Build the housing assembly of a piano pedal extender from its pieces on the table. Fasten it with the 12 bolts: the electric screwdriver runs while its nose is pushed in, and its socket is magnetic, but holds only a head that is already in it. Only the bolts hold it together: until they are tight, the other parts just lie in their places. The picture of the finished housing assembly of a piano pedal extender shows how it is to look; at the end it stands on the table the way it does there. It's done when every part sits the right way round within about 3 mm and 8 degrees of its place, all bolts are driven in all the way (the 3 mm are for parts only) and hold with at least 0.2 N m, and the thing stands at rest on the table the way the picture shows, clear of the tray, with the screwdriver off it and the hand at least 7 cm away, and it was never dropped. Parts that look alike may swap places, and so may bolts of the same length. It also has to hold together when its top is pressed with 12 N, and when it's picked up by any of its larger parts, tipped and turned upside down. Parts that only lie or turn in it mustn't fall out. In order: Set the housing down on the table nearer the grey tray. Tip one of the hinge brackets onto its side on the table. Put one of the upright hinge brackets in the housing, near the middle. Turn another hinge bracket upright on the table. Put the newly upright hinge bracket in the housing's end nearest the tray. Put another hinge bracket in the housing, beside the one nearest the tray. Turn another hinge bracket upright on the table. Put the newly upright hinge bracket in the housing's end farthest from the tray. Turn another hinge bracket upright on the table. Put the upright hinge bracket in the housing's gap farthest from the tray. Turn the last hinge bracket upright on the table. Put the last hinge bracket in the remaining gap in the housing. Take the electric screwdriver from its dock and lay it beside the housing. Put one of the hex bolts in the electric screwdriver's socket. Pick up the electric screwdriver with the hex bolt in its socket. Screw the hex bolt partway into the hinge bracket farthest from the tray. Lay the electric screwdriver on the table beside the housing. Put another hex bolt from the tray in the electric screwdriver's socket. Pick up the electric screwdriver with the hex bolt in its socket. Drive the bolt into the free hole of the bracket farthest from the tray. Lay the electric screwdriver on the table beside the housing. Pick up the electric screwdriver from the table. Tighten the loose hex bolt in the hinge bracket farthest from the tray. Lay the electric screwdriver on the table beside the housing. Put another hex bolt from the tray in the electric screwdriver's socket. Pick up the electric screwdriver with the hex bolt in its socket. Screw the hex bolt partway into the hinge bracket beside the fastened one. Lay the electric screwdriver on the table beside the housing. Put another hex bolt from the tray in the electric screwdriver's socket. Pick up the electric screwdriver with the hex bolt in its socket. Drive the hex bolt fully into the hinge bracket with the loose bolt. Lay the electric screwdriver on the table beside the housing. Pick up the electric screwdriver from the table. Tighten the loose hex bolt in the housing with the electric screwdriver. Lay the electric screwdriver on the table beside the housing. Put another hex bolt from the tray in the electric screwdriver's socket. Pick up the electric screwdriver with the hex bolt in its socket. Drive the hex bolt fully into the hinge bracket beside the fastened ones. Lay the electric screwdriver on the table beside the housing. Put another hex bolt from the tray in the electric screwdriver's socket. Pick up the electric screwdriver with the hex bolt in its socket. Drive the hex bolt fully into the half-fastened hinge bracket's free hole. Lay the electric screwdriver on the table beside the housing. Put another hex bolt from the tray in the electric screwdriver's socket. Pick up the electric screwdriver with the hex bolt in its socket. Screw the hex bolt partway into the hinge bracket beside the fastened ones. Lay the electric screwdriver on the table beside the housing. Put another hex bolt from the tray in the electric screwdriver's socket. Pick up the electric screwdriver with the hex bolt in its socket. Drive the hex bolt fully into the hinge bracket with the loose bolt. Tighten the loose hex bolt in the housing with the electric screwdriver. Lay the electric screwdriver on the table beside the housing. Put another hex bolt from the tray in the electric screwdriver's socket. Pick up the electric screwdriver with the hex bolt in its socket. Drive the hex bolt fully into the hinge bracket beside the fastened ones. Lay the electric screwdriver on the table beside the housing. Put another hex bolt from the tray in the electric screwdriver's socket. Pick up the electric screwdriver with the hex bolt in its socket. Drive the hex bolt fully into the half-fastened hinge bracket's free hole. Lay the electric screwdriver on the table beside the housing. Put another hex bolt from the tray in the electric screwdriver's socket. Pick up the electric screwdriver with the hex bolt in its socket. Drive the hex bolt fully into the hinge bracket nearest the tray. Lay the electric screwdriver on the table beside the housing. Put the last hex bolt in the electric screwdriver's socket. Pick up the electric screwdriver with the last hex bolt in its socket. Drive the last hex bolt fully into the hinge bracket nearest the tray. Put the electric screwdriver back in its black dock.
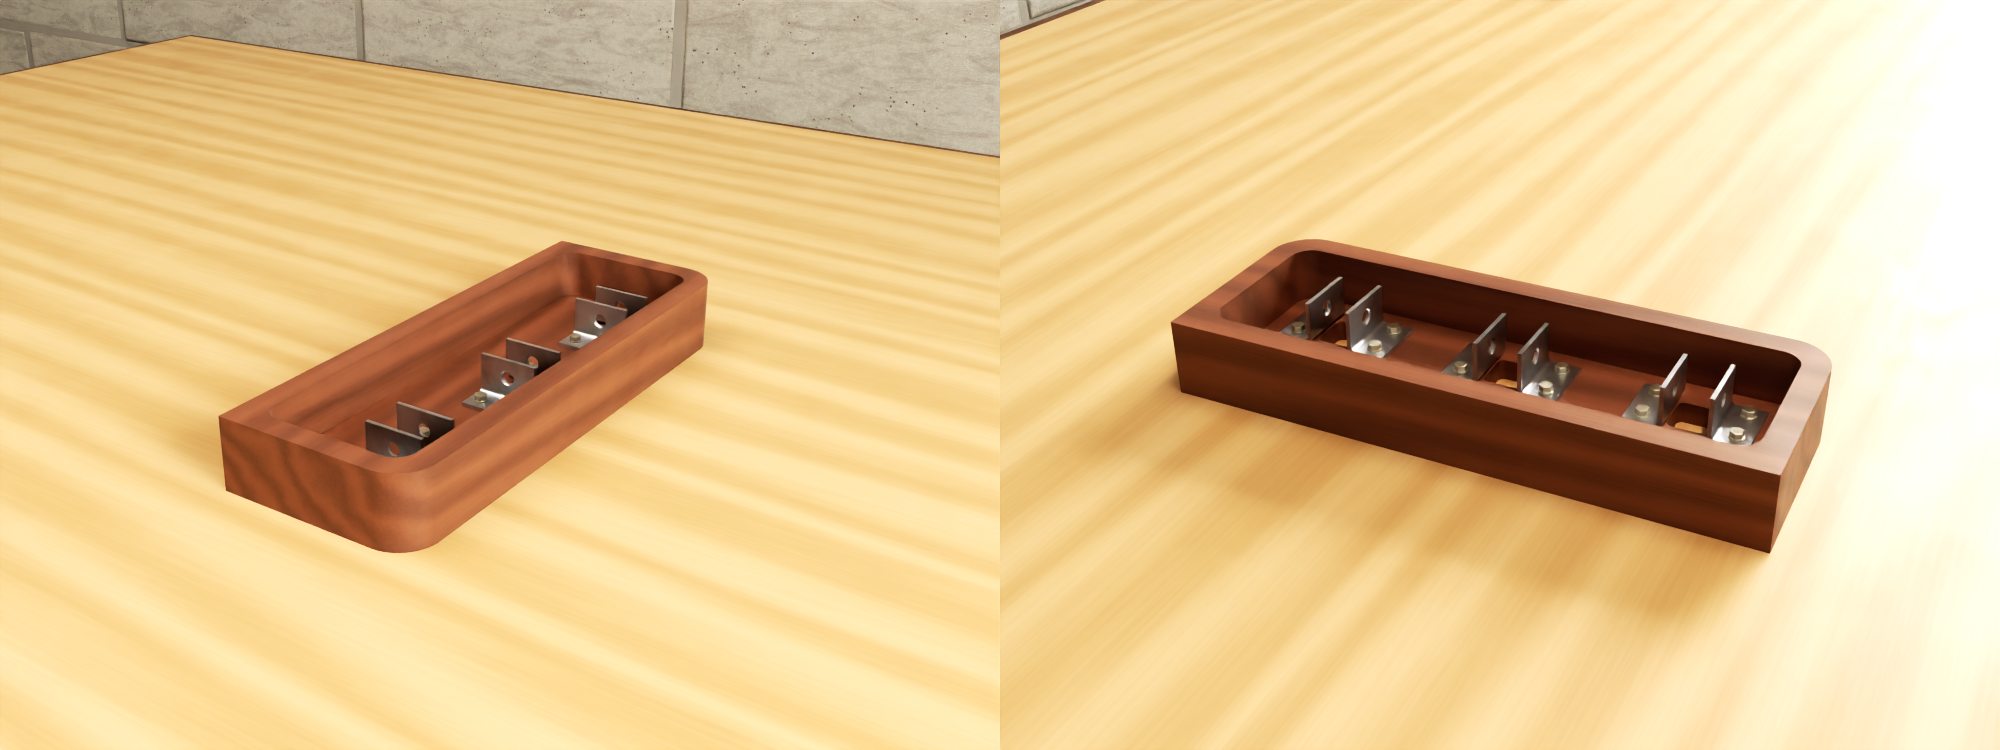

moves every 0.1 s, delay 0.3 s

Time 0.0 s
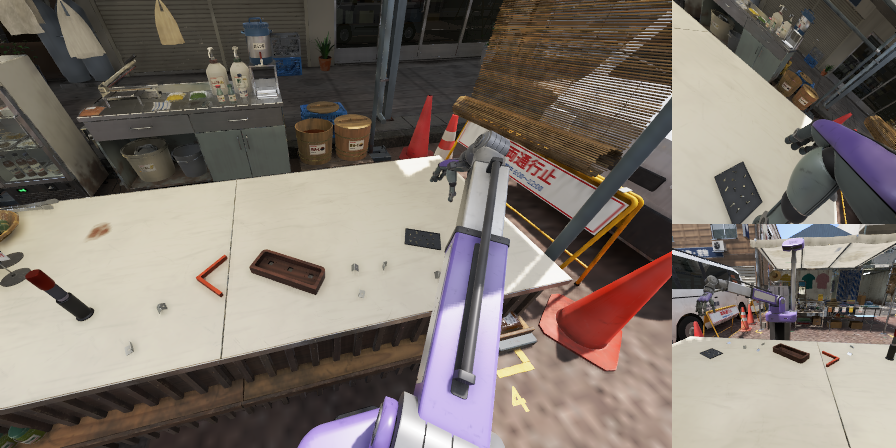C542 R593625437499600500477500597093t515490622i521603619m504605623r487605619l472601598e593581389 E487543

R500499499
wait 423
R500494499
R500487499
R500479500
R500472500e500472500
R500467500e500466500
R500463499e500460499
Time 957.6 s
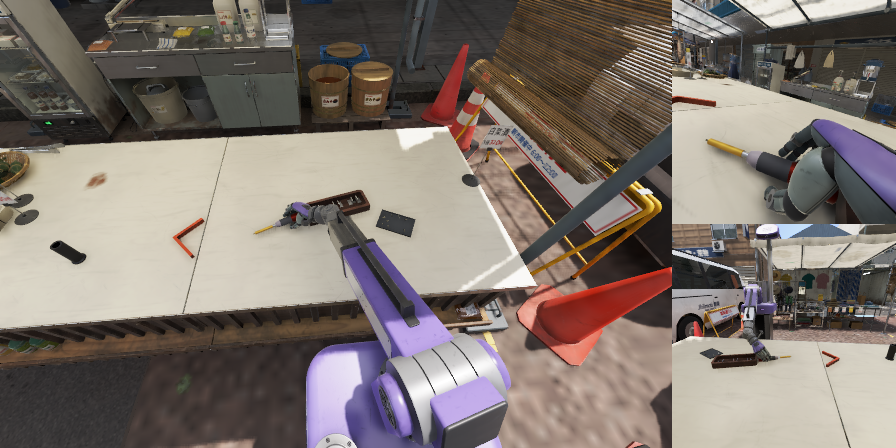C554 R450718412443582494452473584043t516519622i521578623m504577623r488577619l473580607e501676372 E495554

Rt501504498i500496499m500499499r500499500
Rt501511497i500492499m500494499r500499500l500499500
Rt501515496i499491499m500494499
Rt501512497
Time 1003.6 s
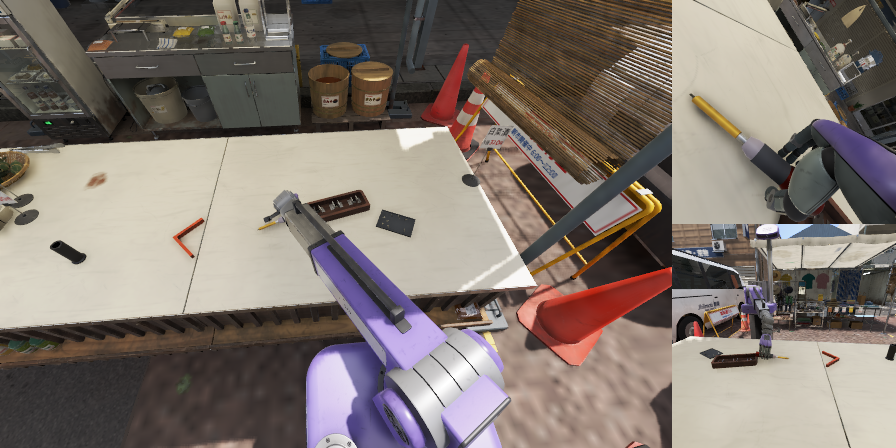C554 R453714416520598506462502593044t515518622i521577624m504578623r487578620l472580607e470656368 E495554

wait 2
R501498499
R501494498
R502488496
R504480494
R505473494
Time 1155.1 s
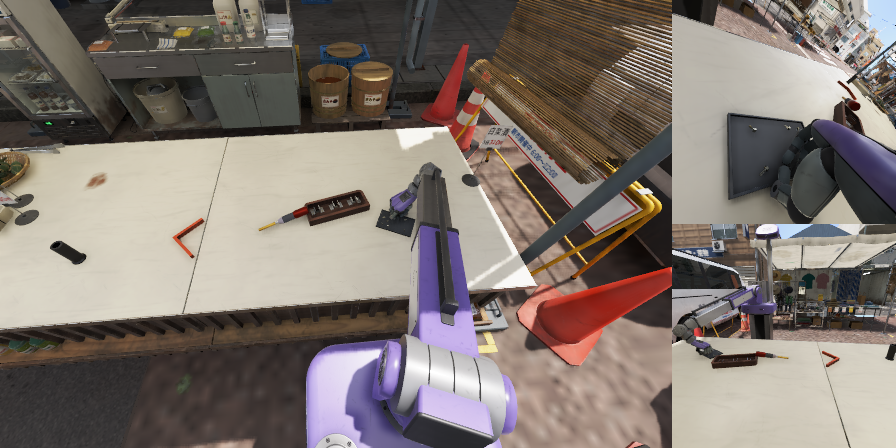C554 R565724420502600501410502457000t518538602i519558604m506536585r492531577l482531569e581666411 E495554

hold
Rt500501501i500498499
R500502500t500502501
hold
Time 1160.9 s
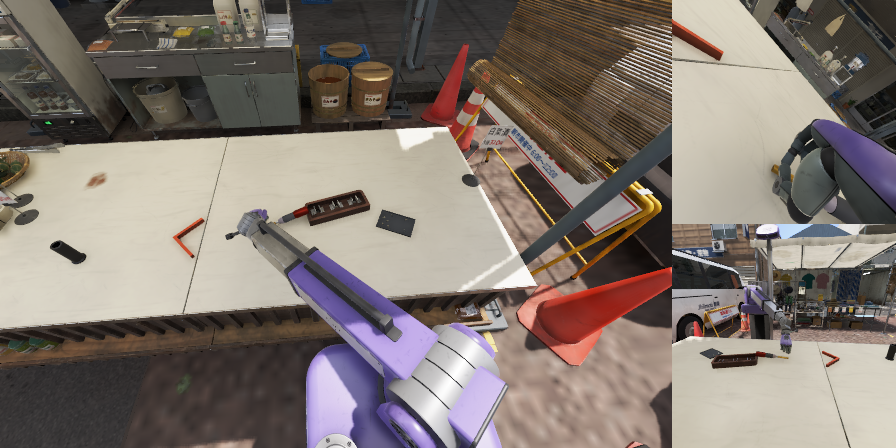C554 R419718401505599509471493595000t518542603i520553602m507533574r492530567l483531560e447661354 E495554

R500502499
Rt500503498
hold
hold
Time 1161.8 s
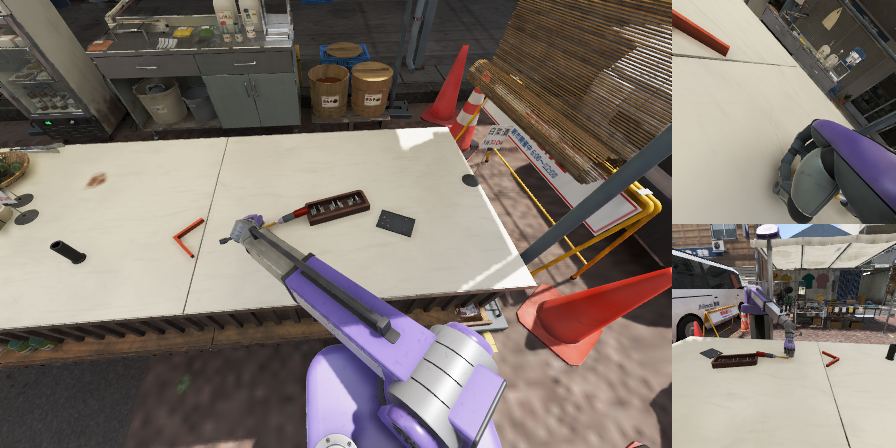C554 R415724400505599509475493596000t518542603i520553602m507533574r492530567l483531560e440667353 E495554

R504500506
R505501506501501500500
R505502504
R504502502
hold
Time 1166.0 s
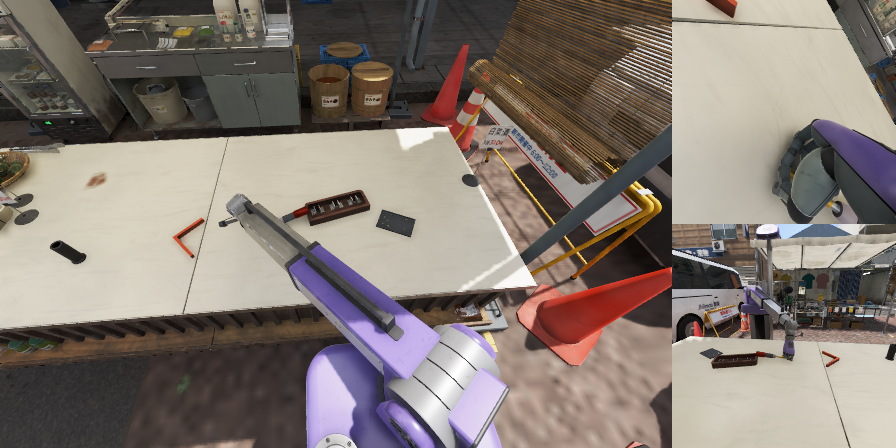C554 R419725402523595478472528592000t518541603i520553602m507533574r492530568l482531560e435662371 E495554

R501499498511498511500m500503508r499502505l500500506
R501499498511498509500t500499500i499503501m500502506r500501503l500500505
R501499498507498505500m500501503r500501503
Rm499501502r500500502l500501502
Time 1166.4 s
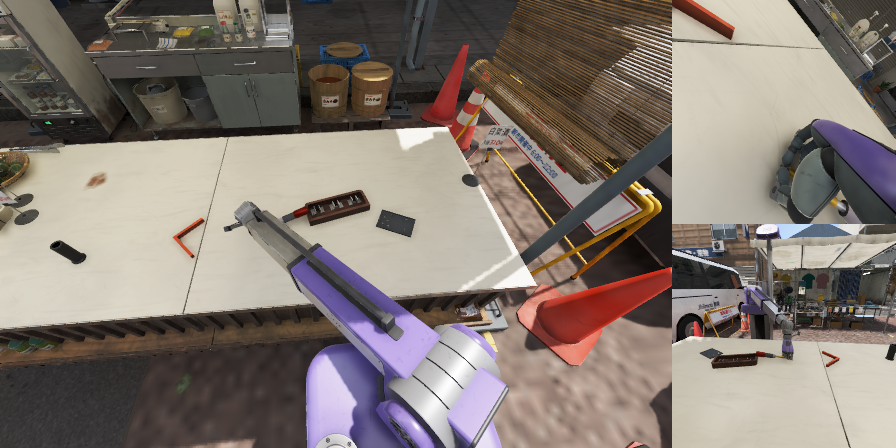C554 R418725402510599488468515594000t518536604i520558603m507534580r492530571l482531563e442663365 E495554

Rl500501502
Rm500500501r500500501l500501502
Rm500500501r500500501l500501502
Rr500500501l500501502
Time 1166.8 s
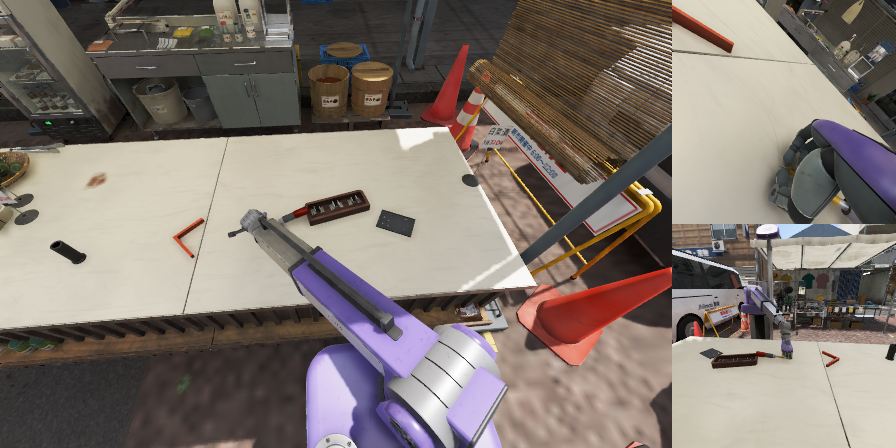C554 R418725402503600498465502594000t518535604i519561604m506536586r491532576l482531568e446666360 E495554

hold
Rr500499501
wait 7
R501499500500501501500
R500499500501502502500
R500499500501503503500
R500500500501503502500
R501501500t500502500i500498500
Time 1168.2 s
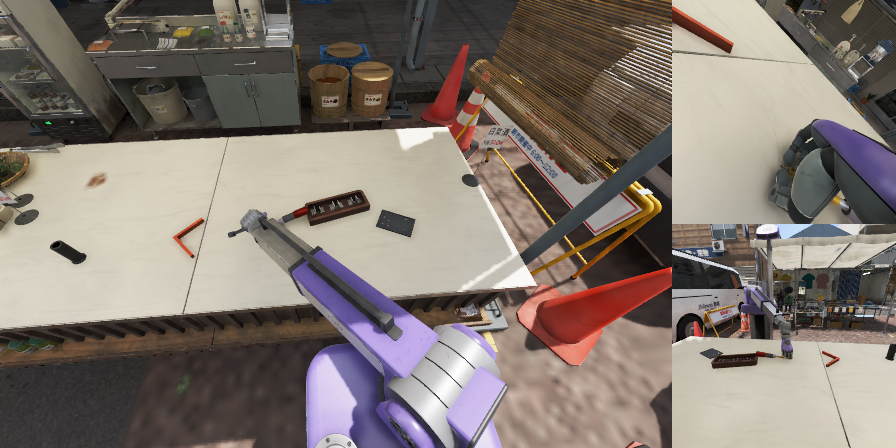C554 R418725402502600498466502594000t518535604i519561604m506536587r492531578l481532570e446666360 E495554

Rt500502499i500498499m500500499r500500499l501500500
Rt500505497i500496498m500499496r500499497l501500497
Rt500506497i501494497m500498496r500499496l502499496
Rt500504499i501497499m500498496r500499496
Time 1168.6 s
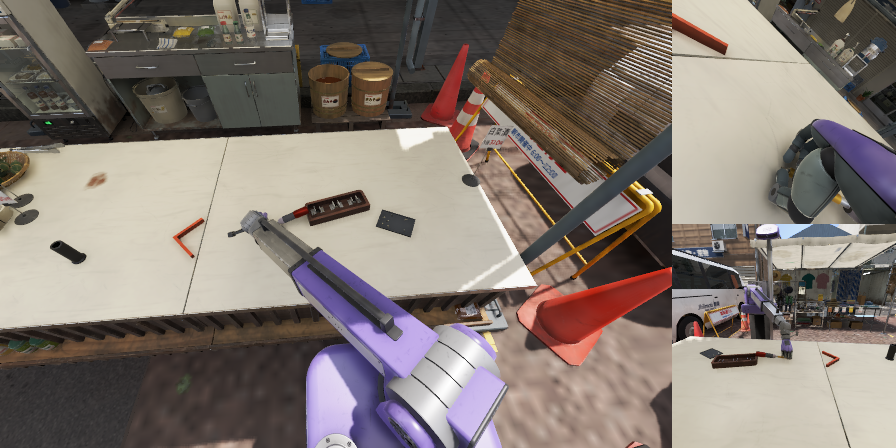C554 R418725403500600499469501595000t518535604i519560604m506536587r492531578l482532570e446667360 E495554

Rt500504499i500497499m500498496r500499496l502499496
Rt500502500i500499500m500498496r500499496l501499496
R500500499t500503499i500497499m500499496r500499496
Rt501504499i501496499m500499496r500499496l501499496
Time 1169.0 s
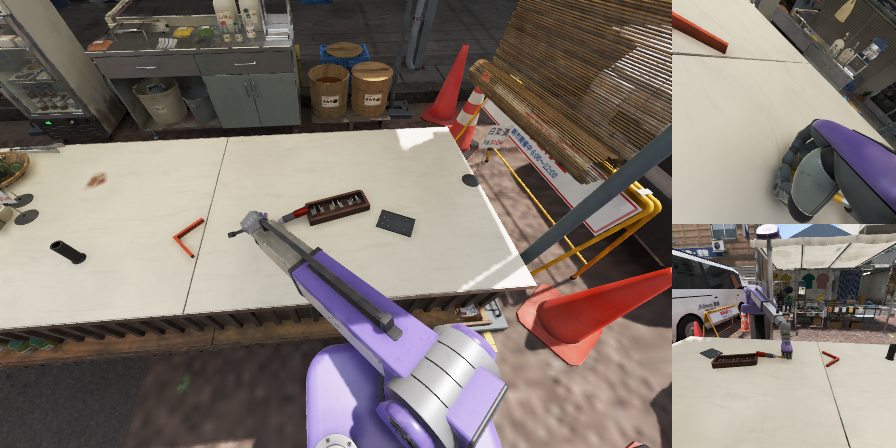C554 R418726402500600499469501595000t518541602i520556602m506534582r492530575l483531566e446667360 E495554

Ri501496498m501499496r500499496l501500496
R500498500t501504498m501499496r500499496
R500499500t500505498i500496498m500499496r500499496
Rm500500496r500500496l500500498
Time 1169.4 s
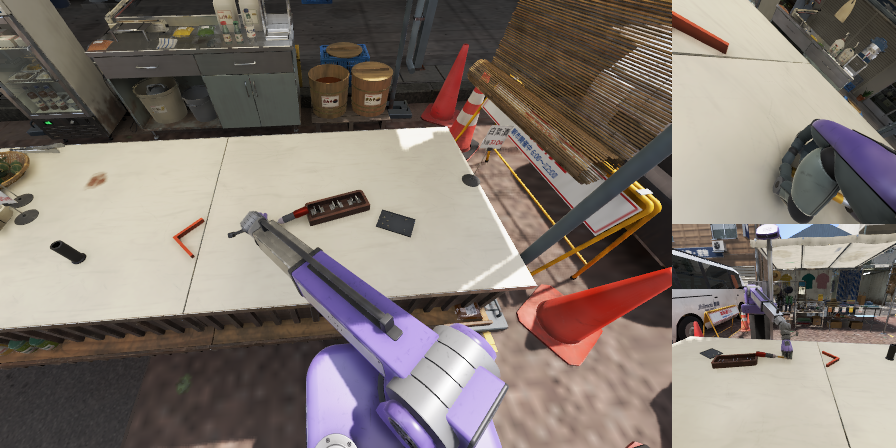C554 R417726402500600499469501595000t518543602i520554602m506533577r492529571l484530561e446667360 E495554

hold
Rm500500497r500500497l500501499
Rm500500498r500500497
hold
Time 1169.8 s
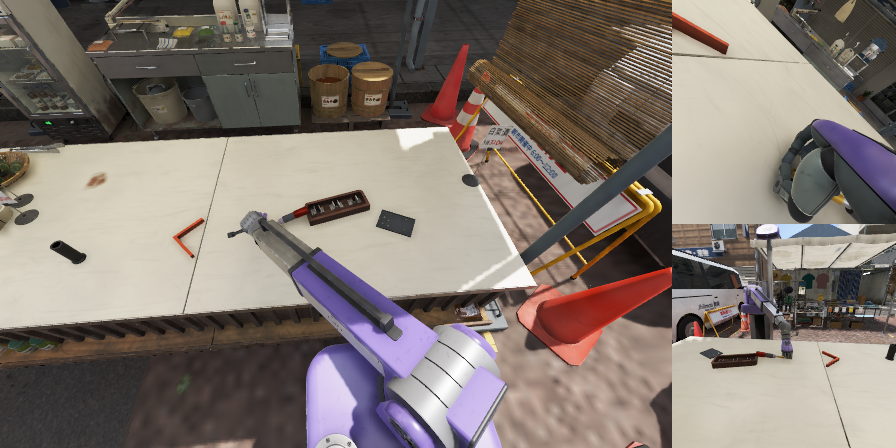C554 R417726402500600499469501595000t518543603i520554602m507532573r492528567l484530558e446667360 E495554

R500499498503502498500t501504498i501497498r500501498
R499497496509505496500t500503498
R499496496510506495500
R500497497507504497500t500502499i500498499
Rm500500501l500500502
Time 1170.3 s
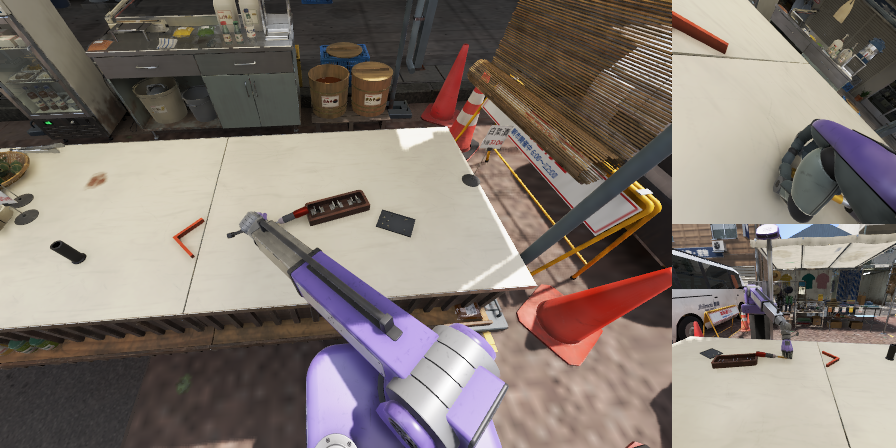C554 R417726402501600501470499595000t518543603i520554602m507532570r492528564l483531556e445667359 E495554

Rm500500502
Rr499501500l500500503
Rm500501502
Rm500501502r499500500
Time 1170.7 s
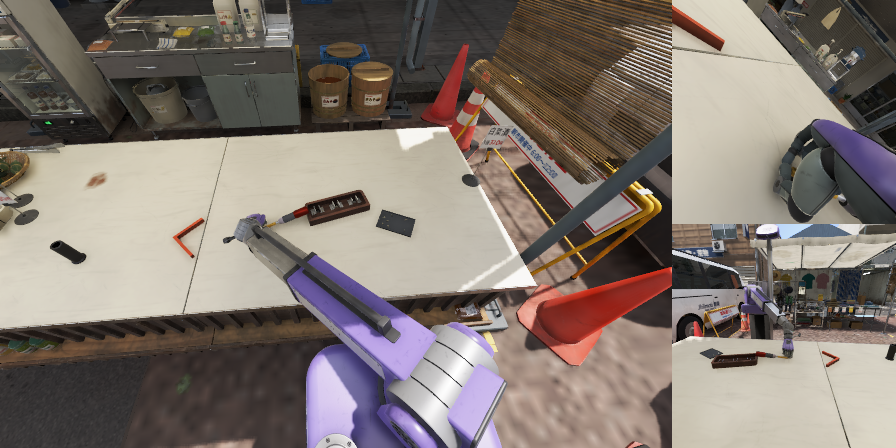C554 R417725402505599509475492596000t518543603i520554602m507532571r492529564l483531557e442668354 E495554

R501499500t500501499l501500502
R502499501r500501500
R503499501m500500501r500501500
R503499501l501500502
Rr500500499
R501499501500498500500
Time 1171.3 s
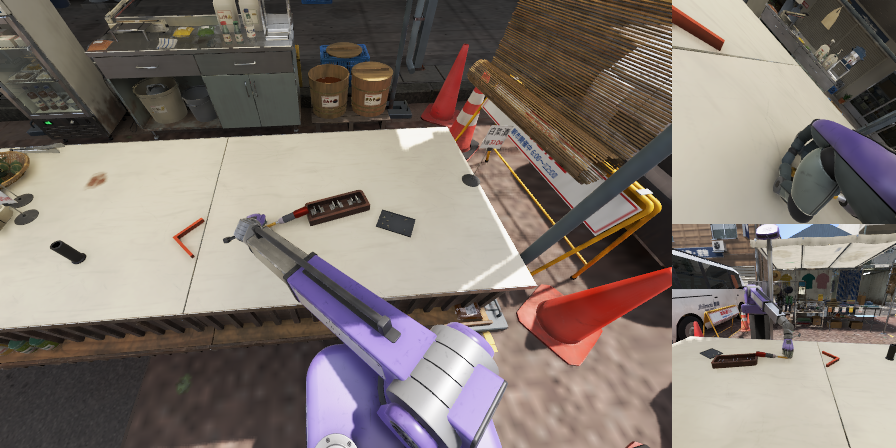C554 R417725402505599509475492596000t518543603i520554602m507533573r492529567l483531559e442668354 E495554

R501499501500496500500
R502499500500493500500
R502499499501492500500t500502499
R502499499503492500500m500500501
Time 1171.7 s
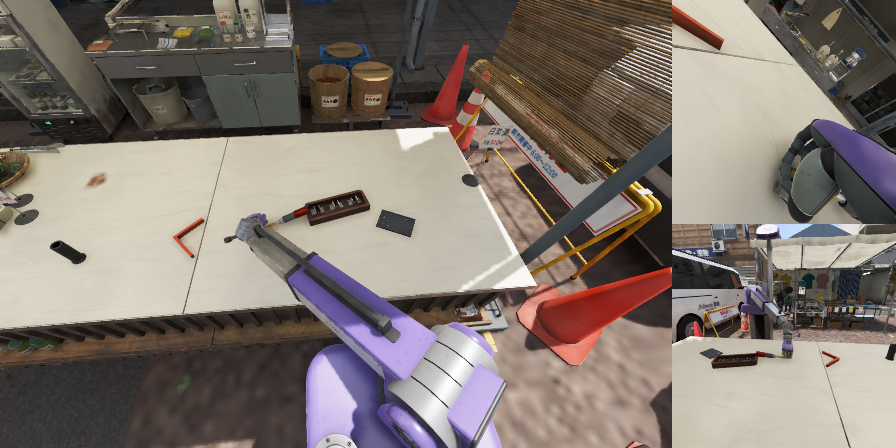C554 R418725402505599509473492596000t518543603i520554602m507533574r492530567l483531560e443668355 E495554

R501499499503495499500
R502500499503498499500
R501499500503499498500
R501499500502500496500
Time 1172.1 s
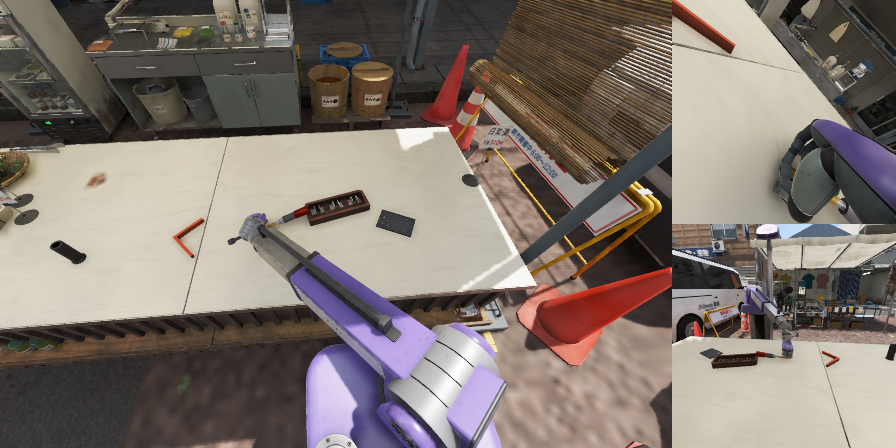C554 R418725402505599512464490593000t518543603i520554602m507533574r492530567l483531560e445669355 E495554

R500499500497502493500
R500499500492503491500
R501499501488504491500
R501499501487504492500
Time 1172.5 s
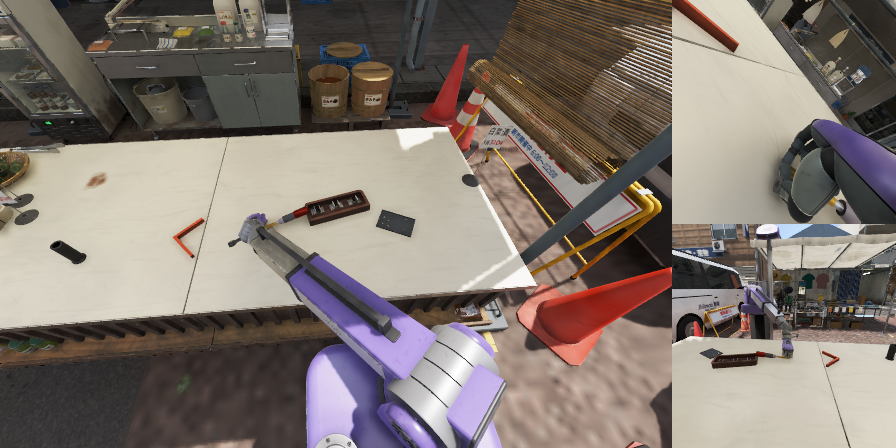C554 R418725403508599515463489592000t518543603i520554602m507533575r492530567l483531560e445669354 E495554

R501499501486504493500
R501499501485503493500
R501499501485503494500
R501499501485504494500
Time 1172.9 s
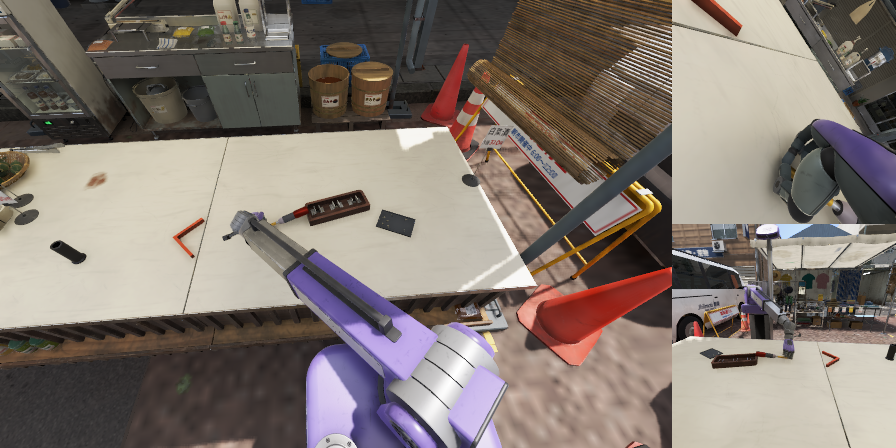C554 R419725402520598499467507594000t518543603i520554602m507533575r492530567l483531560e439666359 E495554

R501499500487504495500
R501498501488503496500
R501498500491502497500
R501499500496501499500i500499499r500500499
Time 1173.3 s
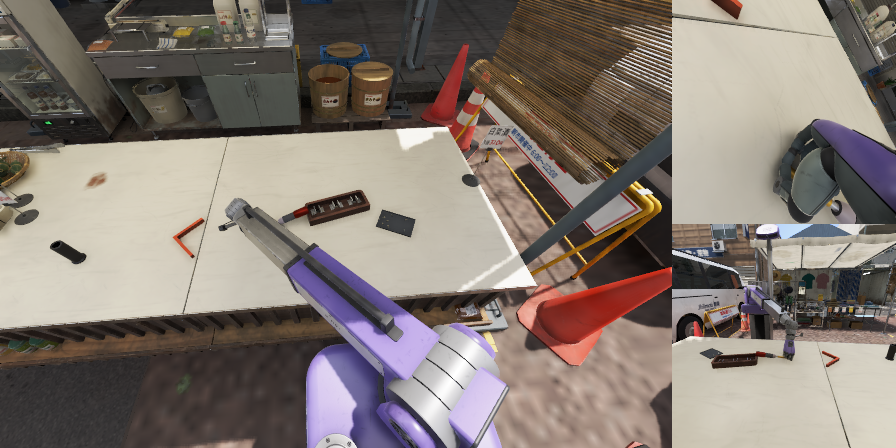C554 R419725402527594479473528592000t518543603i520554602m507533575r492530567l483531560e434662369 E495554

R501499499504500504500t500501500i500499500l500500501
R501499499511499510500t500499500i500501500r500500499l500500499
R501498498512498512500r499500500l500500499
R501499498510498511500t500498500r499500500l501500500
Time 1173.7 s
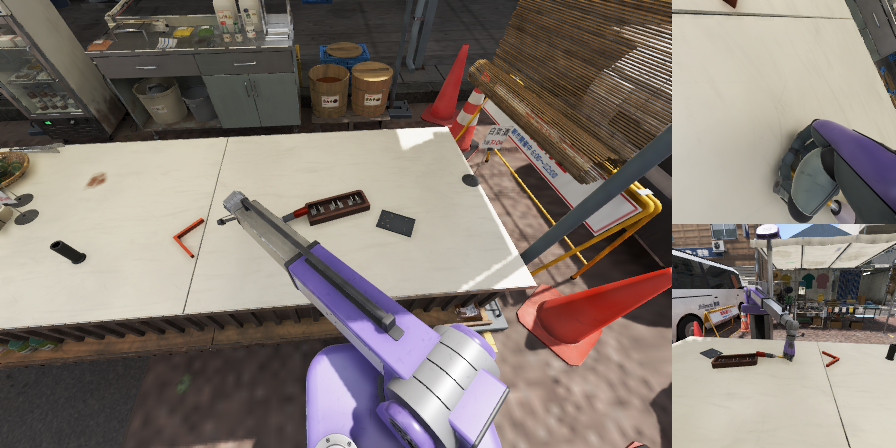C554 R419725401529591470476537590000t518543603i520554602m507533575r492530567l483531560e431661375 E495554

R501499498508499510500i500502501r500500501l500500501
R501499498507499510500t500494501i499505502m500500504r500500503l500500504
R501499498510498511500t500495502i499505502m499502508r500502504l500500504
R501499498512497511500i499504501r499502505
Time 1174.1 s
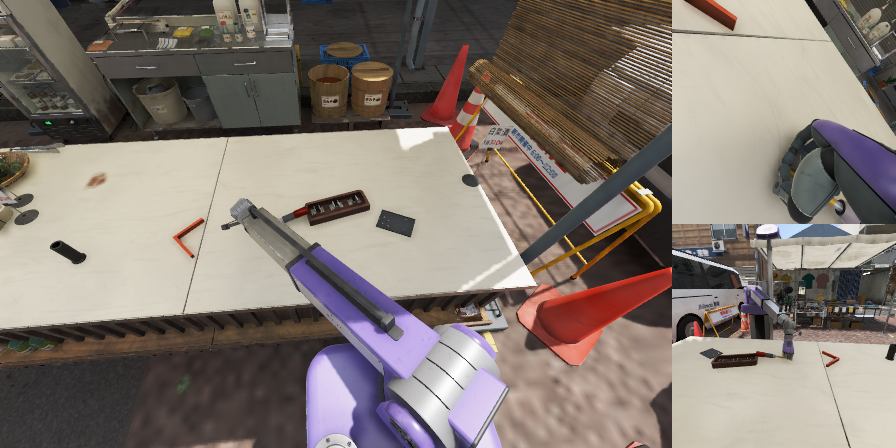C554 R418725402517597483470521593000t518541603i520555602m507533575r492530568l483531559e438662368 E495554

R501499498509498508500t500498500m499502506r500501503l500500505
Ri500502500r500500502l500500505
R501499500501500501500m500501502r500500502
Rm500501502r500500502
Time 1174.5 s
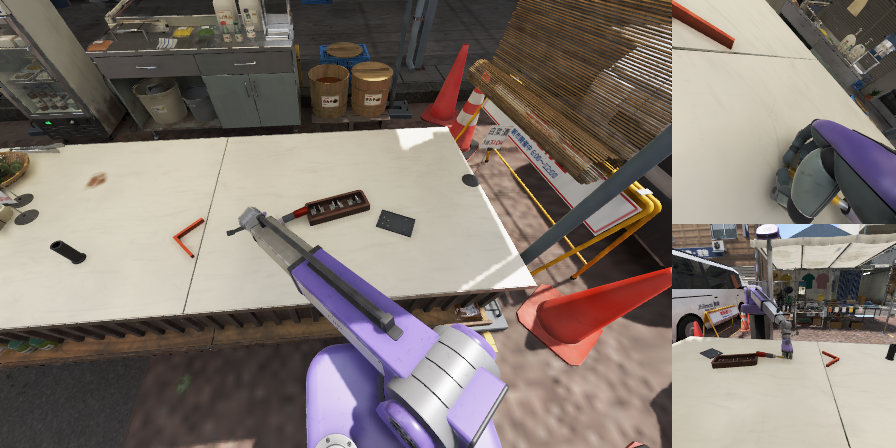C554 R418725402504600496466505594000t518536605i519560604m506534582r491531572l482531563e445665362 E495554

Rm500501502r500500502l500501502
Ri500499500r500500502l500501502
Rl500501502
Rl500501502
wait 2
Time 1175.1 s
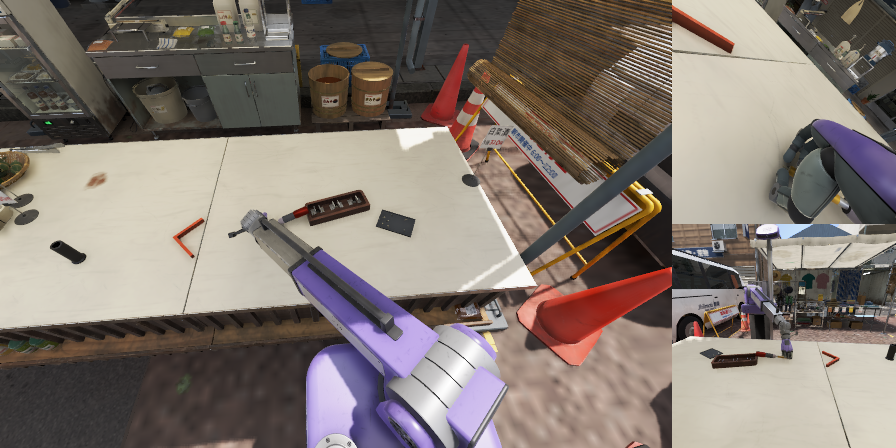C554 R418725402502600498465502594000t518536604i519561604m506536586r492531576l482531568e446666360 E495554

hold
hold
Rm500500501l500500501
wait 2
R500498499
R500496499
R500492499
R502487499501500502500
R505481499
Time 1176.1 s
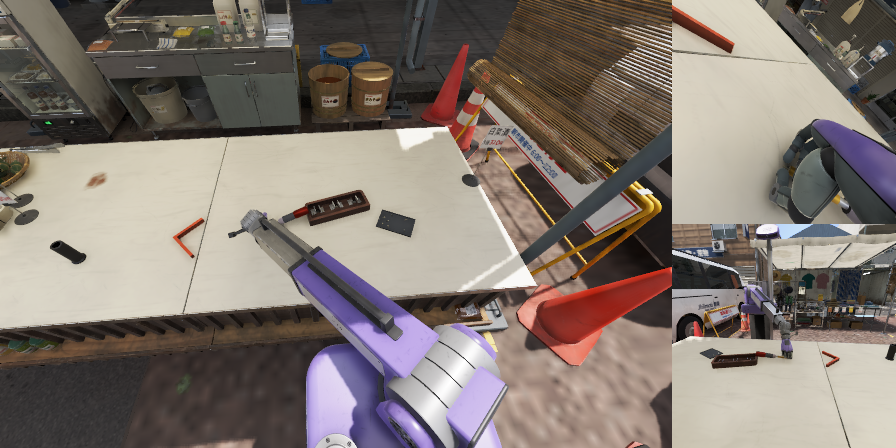C554 R418725402502600498465503594000t518536604i519560604m506536587r492531578l481532570e446666360 E495554

R513476501501500502500
R520474503
R526474505
R526478505
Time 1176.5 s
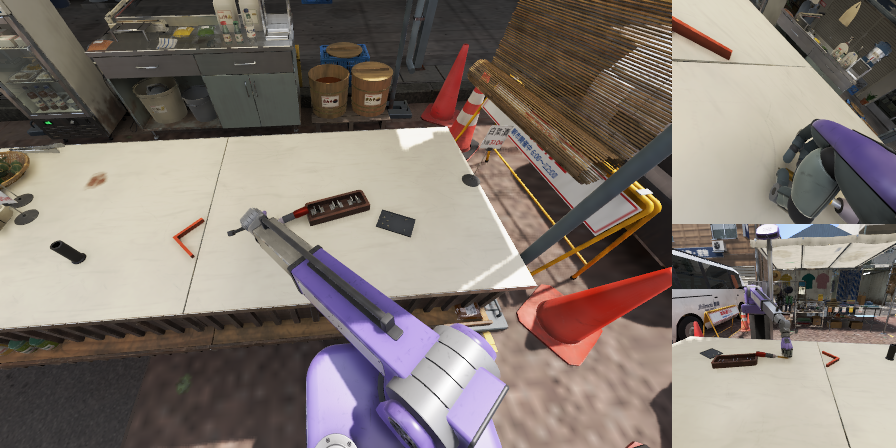C554 R418721402501600499465501594000t518536604i519560604m506536587r492531578l481532570e447663359 E495554

R522484504
R516489503
R508493502
hold
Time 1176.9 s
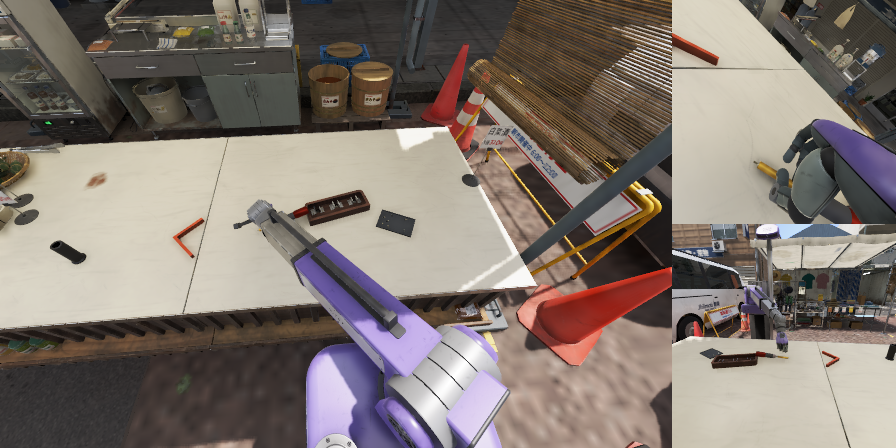C554 R426712403500600499465501594000t518536604i519560604m506536587r492531578l481532570e455655360 E495554

R501499500
hold
hold
hold
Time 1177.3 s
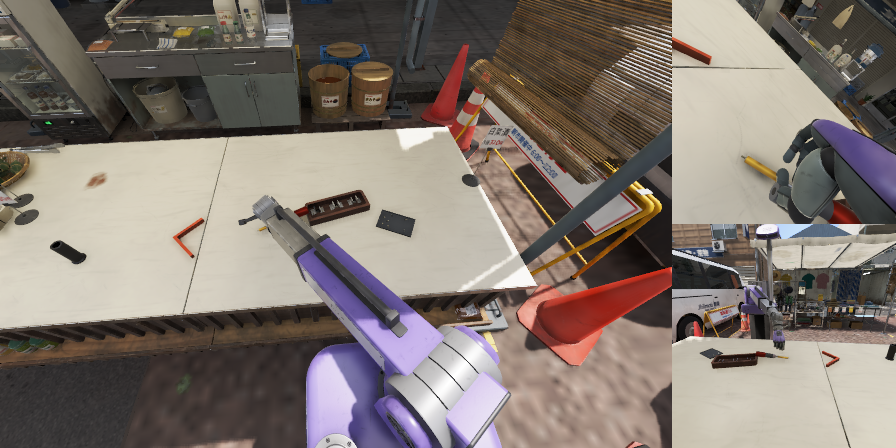C554 R430709404500600499465501594000t518536604i519560604m506536587r492531578l481532570e459652360 E495554

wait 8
Rt500499500i499501501
Rt500495505i499506507m500503504r500500502
Rt500483514i499520515m499514520r499503515l500501507
Rt500468518i498533515m497542535r496527538l497513524
Rt499466513i503535508m498561531r495552542l492544534
Rt499474506i503524501m499548517r496565527l489560524
Rt498483500i504511498m500527503r500547508l493555506
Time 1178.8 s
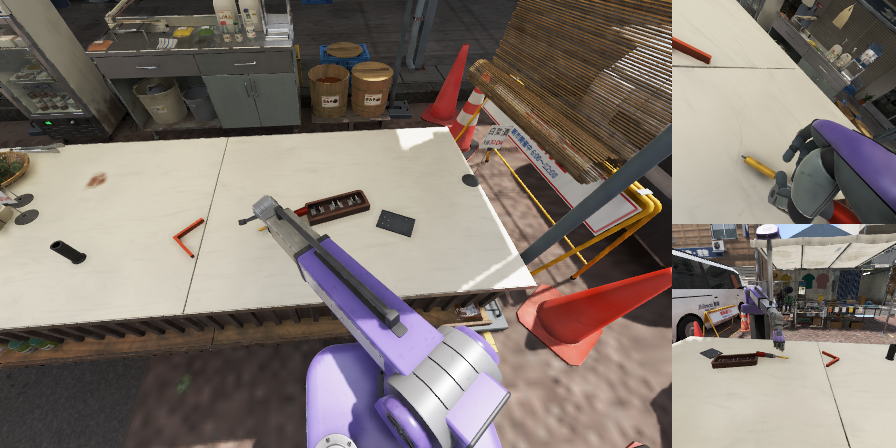C554 R430709404500600499465501594008t518530609i518567611m506539593r491531581l482532572e459652360 E495554

Rt498491499i502504499m500514499r501526498l498529495
Rm500509499r501512497l500514494
hold
R502498500500499501500t500502500i500499500m500499500r500502499l500502499
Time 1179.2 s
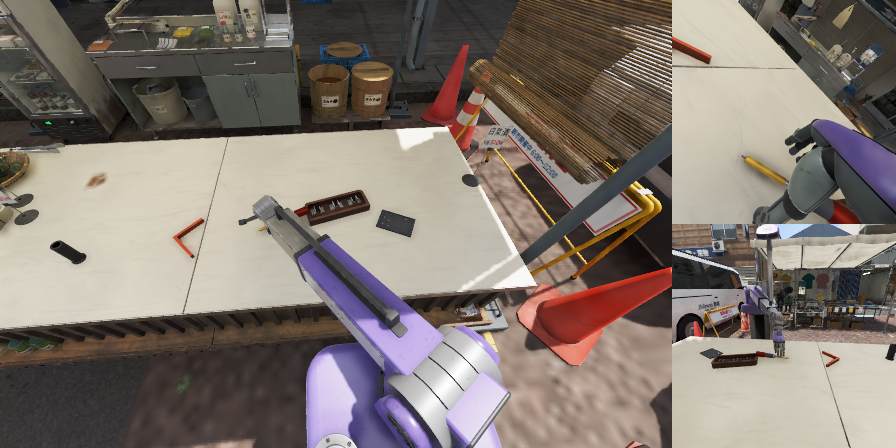C554 R430709404500600499465501594089t517495623i520602619m504596624r487594623l471588605e459652360 E495554

R508496502500498504500t500506500i500496501m500494500r500496499l500497502
R516492505501496509500t500509500i500493502m500490500r500492500l500494503
R521492507501494513500t500511500i500491503m500489500r500490500l500493504
R522494508502493516500t500511500m500489500r500490500l501492503
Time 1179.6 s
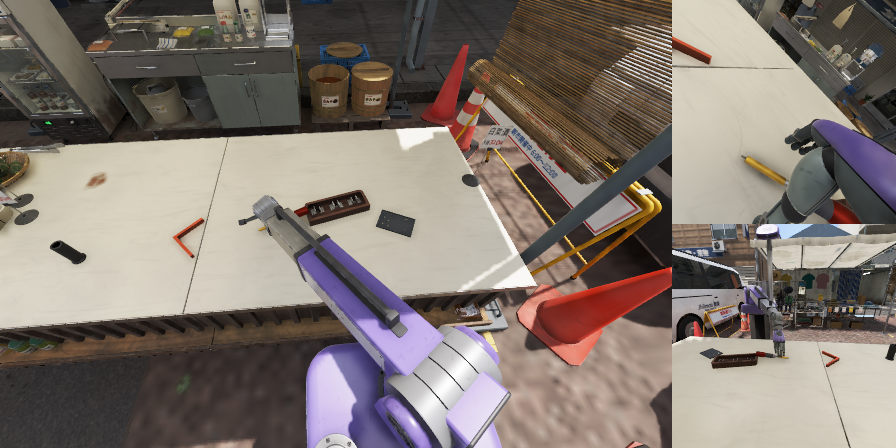C554 R430709404500600499465501594093t515490622i521603619m504604623r488605620l472601599e459652360 E495554

R520497508501493517500t500512500i500494501m500489500r500489500l501493503
R520498508501493517500t500511500i500494501m500494500r500490500l501492503
R519499508500493517500i500492501m500495500r500497500l500494502
R520500508500493517500t500501500m500499500r500497500l500498501
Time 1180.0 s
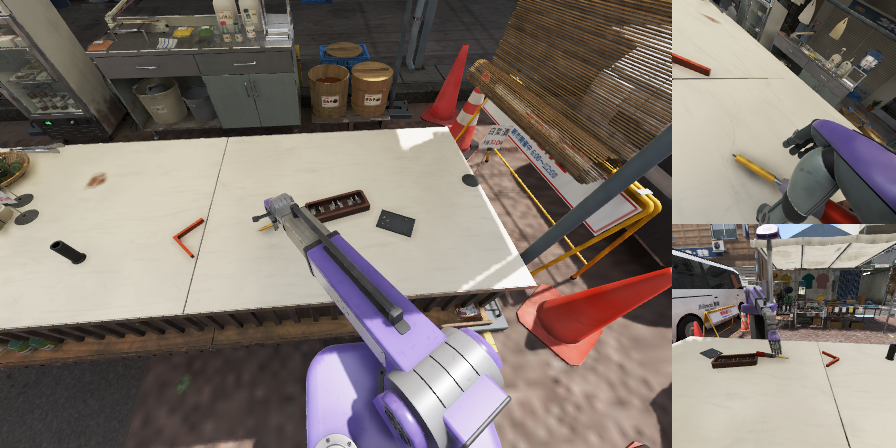C554 R436707406485599500459494591076t515502622i521594622m504592623r488594620l472593603e471653362 E495554

R520500508500493517500t500506500i500490501m500496500r500497500l500498501
R522500509499492517500t501520497i499484500m500492499
R521499509499493516500t502532492i499479498m500488498
R520500509499494513500t502525493
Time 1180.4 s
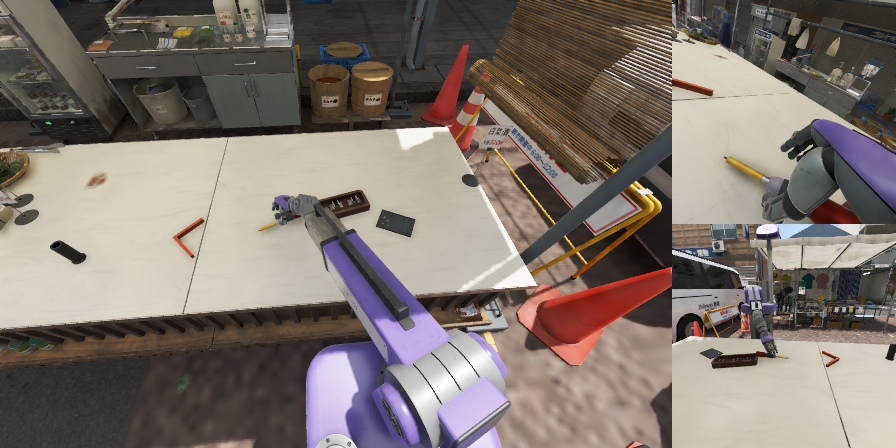C554 R442707410464593498453484587058t516512622i521586623m504585623r488586620l472585605e487658366 E495554

R514500506499497508500t499484502i501510500m500504501
Ri501516501
R502499500500500501500
Rm500503500
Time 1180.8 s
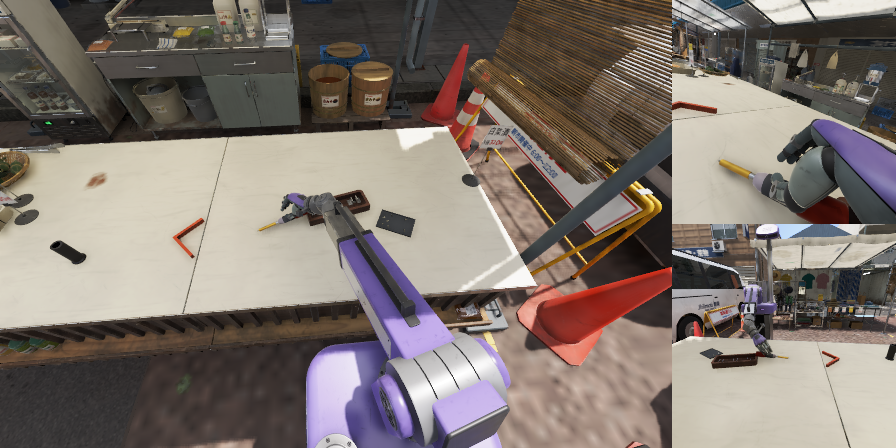C554 R449706413446584493449474582016t517539616i520566622m504574621r488583620l472584606e500664373 E495554

hold
hold
hold
hold
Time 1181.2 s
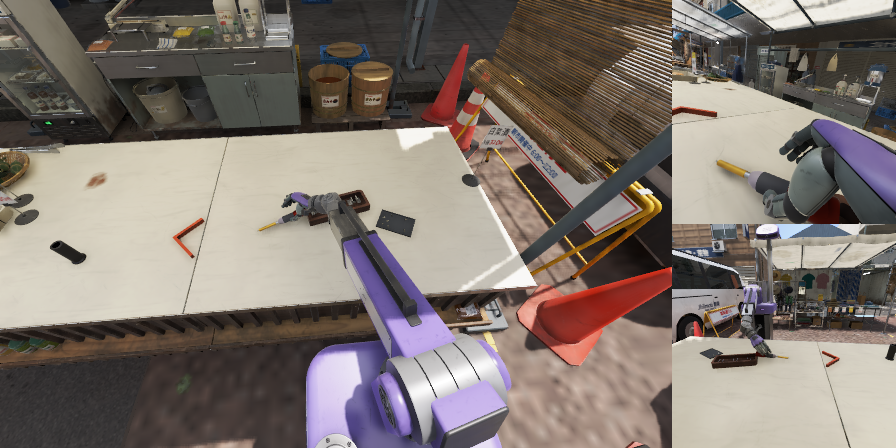C554 R451706414444582493449473582052t515514622i521581623m504581623r488583620l472584606e502665374 E495554

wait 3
R501502499
R502510498500500499500
R501516498
R500520501
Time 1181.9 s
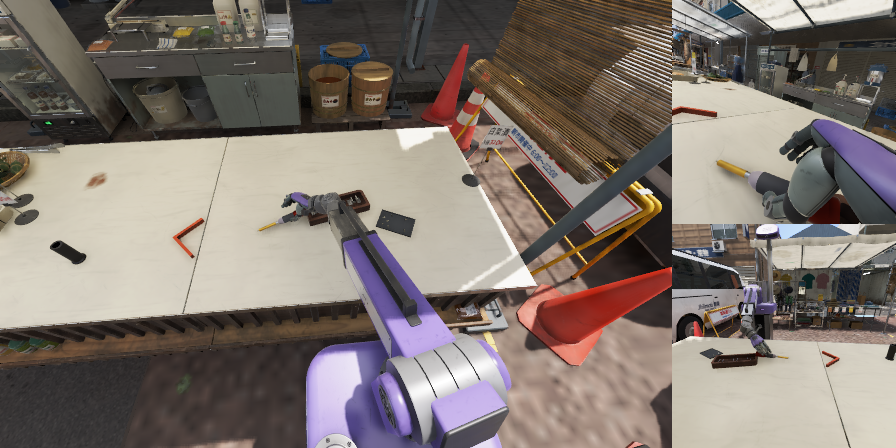C554 R450706414444582493449473582054t515513622i521582623m504582623r488583620l472584606e502665374 E495554

R498518503
R498516504
R499513503
R500509502
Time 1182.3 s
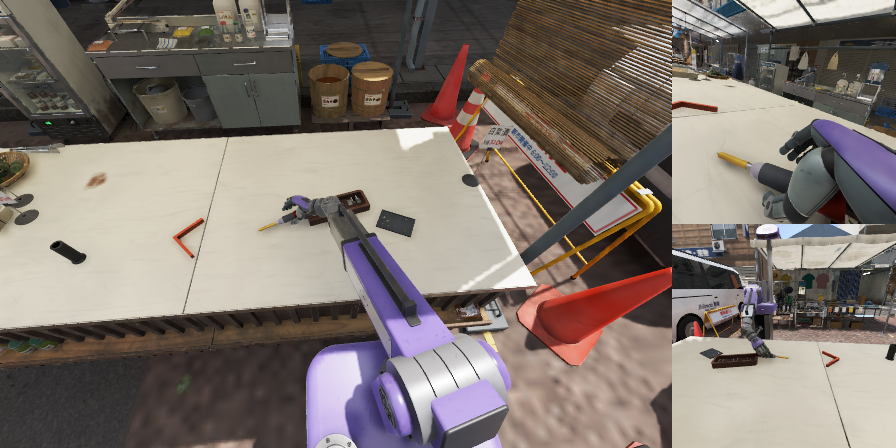C554 R450712414444583492449473582054t515513622i521582623m504582623r488583620l472584606e502670374 E495554

R500505501t500502500i500496500m500497500r500497500l500497501
Rt500504500i500494500m500495500r500496500l500495501
Ri500495500r500495500
Rt500503500m500497500r500496500l500497501
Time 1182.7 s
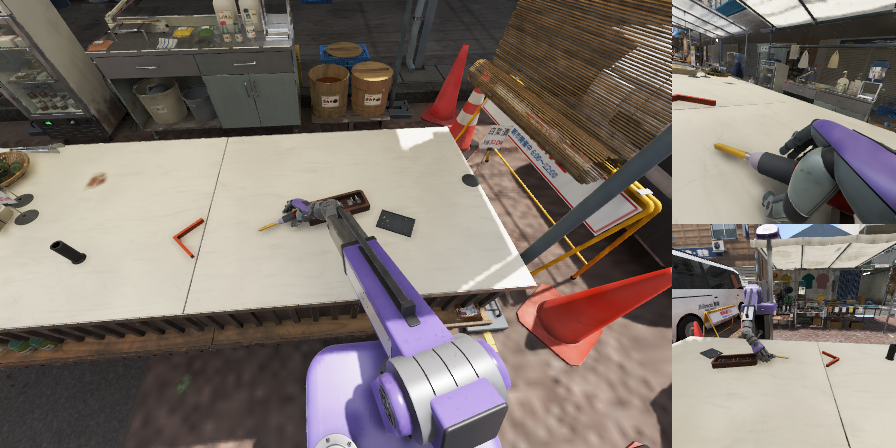C554 R450718415444583493449473582054t515513622i521582623m504582623r488583620l472584606e501675376 E495554

Rm500498500
Rt500502500
Rt500499500i500499500
Rt500504499i500496500m500498500
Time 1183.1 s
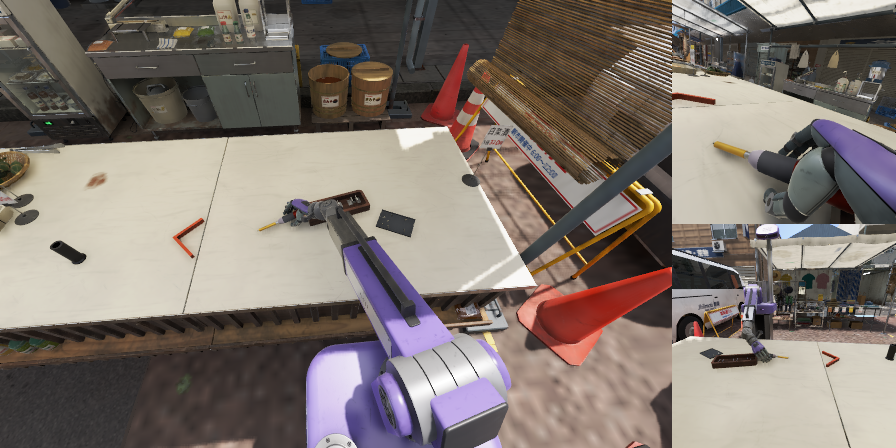C554 R450718415445583493449473582045t515517622i521576623m504577623r488578620l473579607e501675376 E495554

Rt500510498i500492499m500496499r500493500l500494501
Rt501514497i500491499m500495499
Rt501513498i500492499m500495499
Rt501509498i500494499m500495499
Rt500507499i500495500m500496500r500495500l500494500
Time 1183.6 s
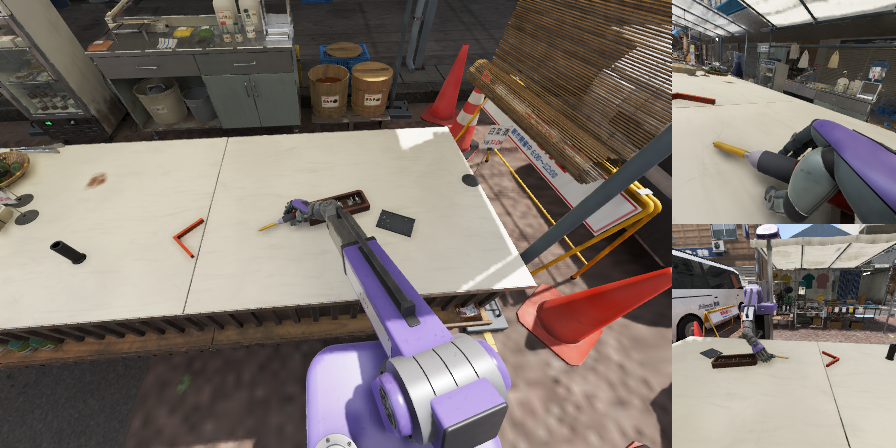C554 R450718415445583493449473582038t515521621i521573623m504574623r488576620l472578607e501675376 E495554

Rt500507499i500496500m500496500r500494500l500493500
Ri499496499m500497500r500494500
Rt501508498i499494499m500496500r500495499l500496500
Rt501508498m500496500r500496500l500496500
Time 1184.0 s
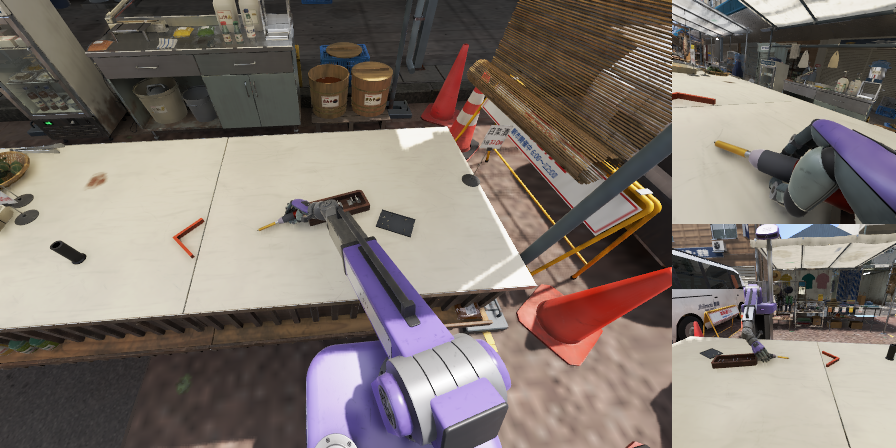C554 R450718415445583493449473582021t516531620i521565622m504568621r488570620l473572608e501675376 E495554

Ri500494499
Rt501509497i500493499m500497500r500497500l500497500
Rt501510497l500498500
Ri500492499m500498500r500498500l500498500
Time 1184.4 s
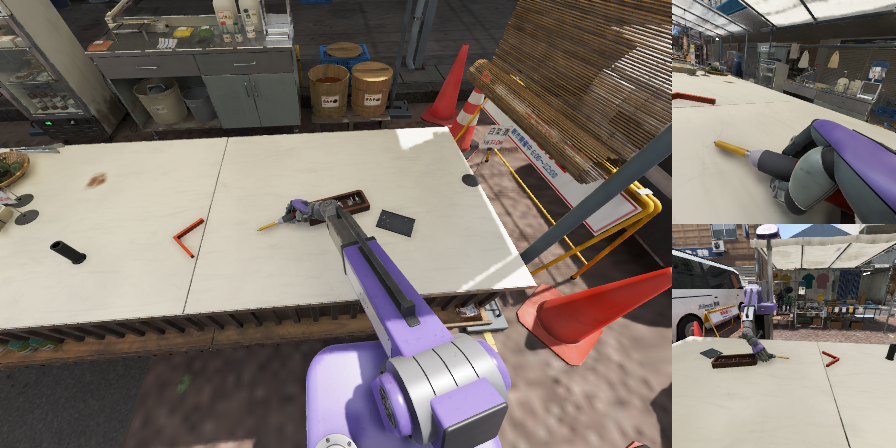C554 R450718415445583493449473582017t515532620i520563622m504564622r488562619l472565608e501675376 E495554

Rt502510497m500498500r500498500l500498500
Rt502511497i500491498r500498500l500498500
Rt502512497i500490498m500498500r500498500l500498500
hold
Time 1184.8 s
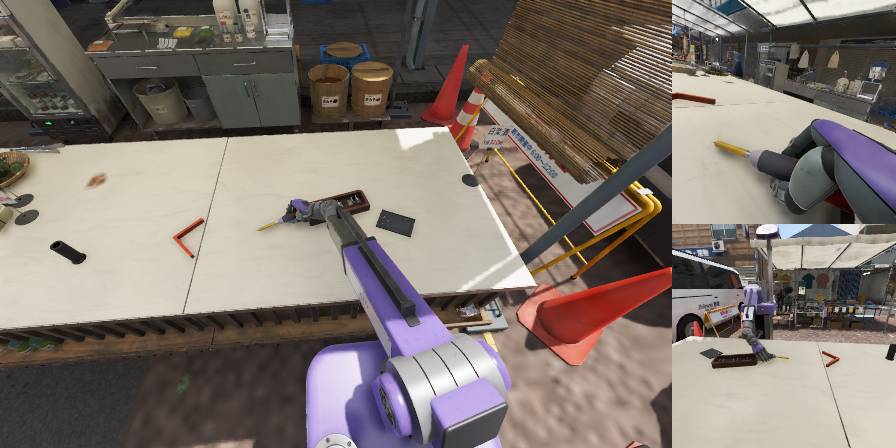C554 R450718415445583493449473582015t515532620i521563623m504561622r488559620l473561608e501675376 E495554

Rr500499500
hold
hold
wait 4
Rt502512496
